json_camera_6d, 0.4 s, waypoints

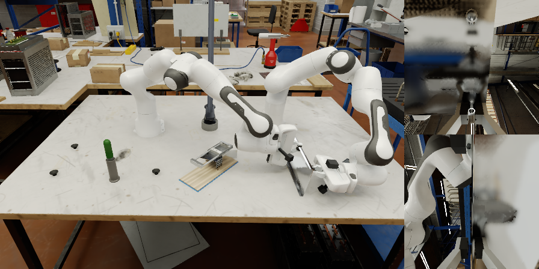R 429 56 1210, 99 9 4, -10 86 51, 9. L 452 148 1100, -100 -8 -2, -2 51 -86, 9. Camera 805, 0 -86 -51
{"right": {"position": [0.429, 0.056, 1.210], "rotation": [-0.016, 0.508, -0.861, -0.100, 0.856, 0.507], "gripper": 0.009}, "left": {"position": [0.452, 0.148, 1.100], "rotation": [-0.085, 0.859, 0.506, -0.023, 0.506, -0.862], "gripper": 0.009}}

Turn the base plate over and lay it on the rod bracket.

{"right": {"position": [0.429, 0.056, 1.210], "rotation": [-0.016, 0.508, -0.861, -0.100, 0.856, 0.507], "gripper": 0.000}, "left": {"position": [0.452, 0.149, 1.101], "rotation": [-0.084, 0.859, 0.506, -0.023, 0.506, -0.862], "gripper": 0.024}}
